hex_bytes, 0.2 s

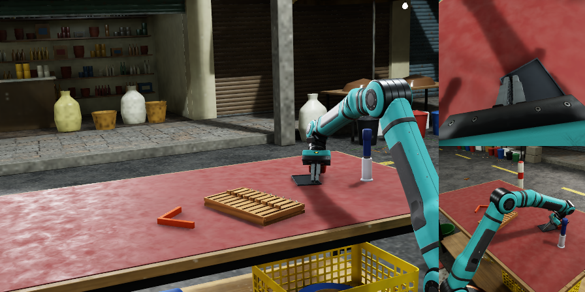R 356 513 1914, -19 75 -63, -96 0 28, 6. Base. Camera 532, -1 19 98, 100 5 0

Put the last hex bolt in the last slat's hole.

8278097D780A7F57F6F40800800800
